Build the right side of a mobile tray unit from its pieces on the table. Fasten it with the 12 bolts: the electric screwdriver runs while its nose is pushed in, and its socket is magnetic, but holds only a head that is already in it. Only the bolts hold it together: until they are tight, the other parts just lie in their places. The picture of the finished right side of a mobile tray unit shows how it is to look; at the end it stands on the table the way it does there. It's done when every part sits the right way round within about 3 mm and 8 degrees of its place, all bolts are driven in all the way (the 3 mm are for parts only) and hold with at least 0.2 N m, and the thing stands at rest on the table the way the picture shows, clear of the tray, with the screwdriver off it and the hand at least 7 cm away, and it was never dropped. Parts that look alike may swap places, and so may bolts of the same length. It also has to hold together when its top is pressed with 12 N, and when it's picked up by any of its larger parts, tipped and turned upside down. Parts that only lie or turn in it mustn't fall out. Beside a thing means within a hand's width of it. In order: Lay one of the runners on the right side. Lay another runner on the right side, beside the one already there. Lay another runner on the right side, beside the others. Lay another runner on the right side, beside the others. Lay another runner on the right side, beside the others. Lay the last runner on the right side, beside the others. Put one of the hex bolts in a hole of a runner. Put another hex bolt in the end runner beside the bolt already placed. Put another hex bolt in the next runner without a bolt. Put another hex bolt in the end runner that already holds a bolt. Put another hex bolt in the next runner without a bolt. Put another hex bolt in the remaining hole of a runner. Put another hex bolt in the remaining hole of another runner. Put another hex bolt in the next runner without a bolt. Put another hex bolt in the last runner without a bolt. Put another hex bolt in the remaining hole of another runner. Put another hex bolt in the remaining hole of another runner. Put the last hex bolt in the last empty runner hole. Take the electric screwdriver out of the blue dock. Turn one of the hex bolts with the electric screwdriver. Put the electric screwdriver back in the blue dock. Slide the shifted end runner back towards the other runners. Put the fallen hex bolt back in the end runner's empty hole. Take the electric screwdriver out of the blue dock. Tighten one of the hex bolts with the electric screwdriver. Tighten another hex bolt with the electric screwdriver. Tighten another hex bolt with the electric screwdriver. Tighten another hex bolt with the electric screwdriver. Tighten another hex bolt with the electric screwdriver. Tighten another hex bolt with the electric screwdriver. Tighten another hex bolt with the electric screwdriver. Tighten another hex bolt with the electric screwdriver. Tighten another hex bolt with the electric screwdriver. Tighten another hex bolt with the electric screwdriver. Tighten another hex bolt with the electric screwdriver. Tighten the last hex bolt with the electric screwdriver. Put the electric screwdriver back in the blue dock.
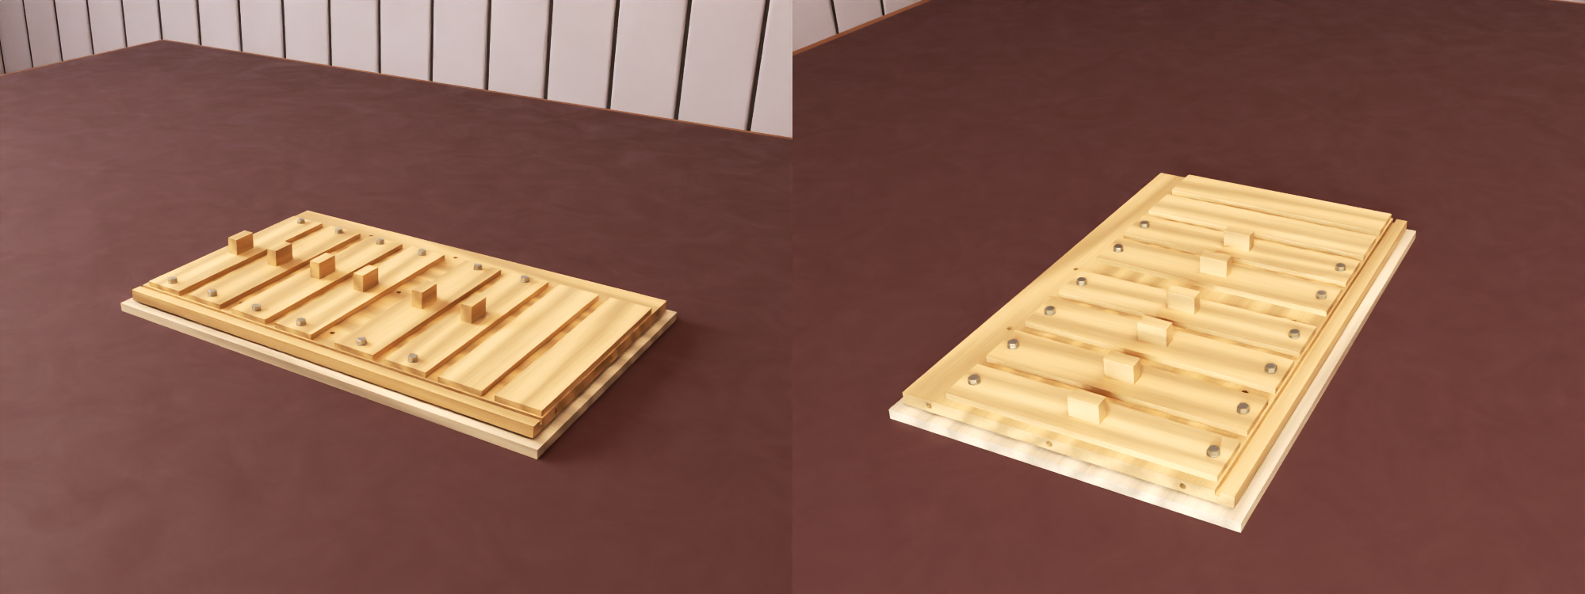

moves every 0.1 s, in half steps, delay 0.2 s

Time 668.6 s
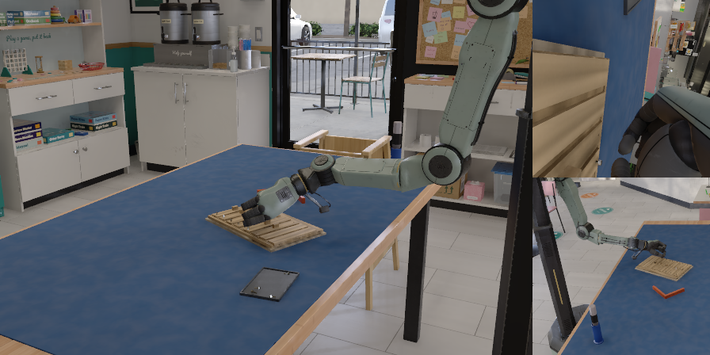C517 R487651641429558539452500412000t522543629i524569630m508552589r487548580e610598602

R508502414488488475500
R507502408486488471500
R507502408486488471500
R509502407486488471500
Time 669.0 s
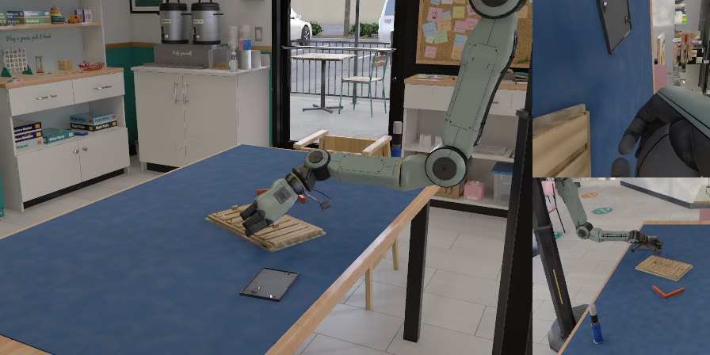C517 R488652624438573529458501409000t522543629i524569630m508552589r487548580e610598599

R510504404488488470500
R509506403488486470500
R508506405488486470500
R508506405490488469500
